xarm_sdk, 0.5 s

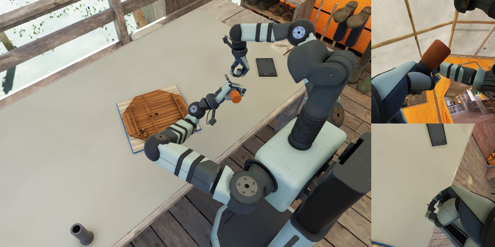R 492 -223 151, 5 56 -82, -48 -71 -52, 0, tips 15 33 90, 16 44 91, 5 36 59, -8 34 52. L 324 -86 276, -66 -74 -9, -19 29 -94, 0, tips 29 -54 87, 17 -31 58, 5 -30 57, -8 -28 51. Base. Camera -74 531 994, 48 -39 -79, -66 -75 -4
right.set_servo_cartesian([491.7, -223.1, 151.3, -147.9, 13.4, -25.8])
right.set_gripper_position(0)
right.move_thumb(14.6, 32.9, 89.9)
right.move_index(15.9, 43.8, 91.5)
right.move_middle(5.4, 36.5, 58.6)
right.move_ring(-8.3, 34.2, 51.9)
left.set_servo_cartesian([324.3, -85.8, 275.7, -95.7, -19.3, 140.2])
left.set_gripper_position(0)
left.move_thumb(29.3, -53.6, 86.6)
left.move_index(16.8, -30.8, 58.0)
left.move_middle(4.6, -30.3, 57.2)
left.move_ring(-8.1, -28.3, 51.5)
base.move(0.0, 0.0, 0.0)

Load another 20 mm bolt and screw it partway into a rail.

right.set_servo_cartesian([476.9, -167.5, 168.0, -143.6, 19.6, -36.7])
right.move_thumb(14.7, 34.0, 90.1)
right.move_index(16.1, 41.7, 90.6)
right.move_middle(5.4, 36.6, 58.8)
right.move_ring(-8.3, 34.2, 51.3)
left.set_servo_cartesian([324.4, -86.0, 276.1, -96.0, -19.3, 140.3])
left.set_gripper_position(6)
left.move_thumb(28.4, -55.4, 85.2)
left.move_index(18.2, -38.8, 47.0)
left.move_middle(3.7, -39.3, 48.1)
left.move_ring(-8.7, -38.2, 45.4)
